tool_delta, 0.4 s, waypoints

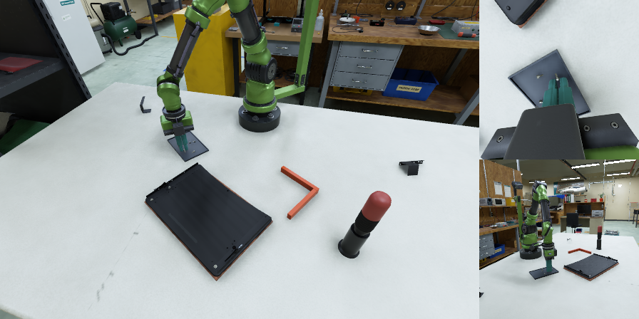R -210 516 618, 0 100 0, -95 0 -31, 6. Camera 542, -2 69 73, 100 2 0

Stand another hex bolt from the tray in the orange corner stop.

R563450466523518537501
